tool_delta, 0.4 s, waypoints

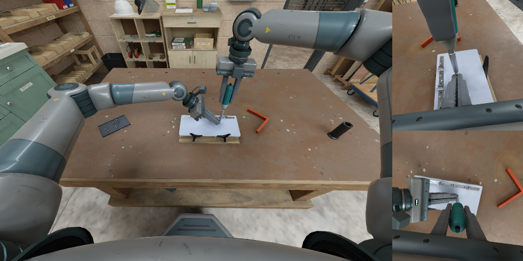R 129 358 470, -6 100 -1, 100 6 -1, 32. L 106 495 469, 71 71 -1, -1 0 -100, 3. Base. Camera 555, 0 77 64, 100 0 0

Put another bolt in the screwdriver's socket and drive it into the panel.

R500500503500500500468 L498500502500499500497 B500500500
